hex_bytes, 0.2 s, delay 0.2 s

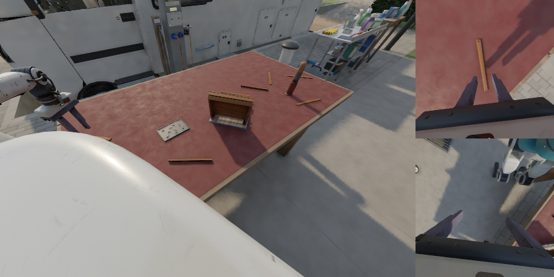R 420 236 -2, 0 100 0, -82 0 58, 128. L -597 487 457, 0 100 0, -16 0 -99, 43. Base. Head 35 50. Camera 539, 0 77 64, 100 0 0

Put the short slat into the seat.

8008008008008008000007F580281B800800800A90800800800800800
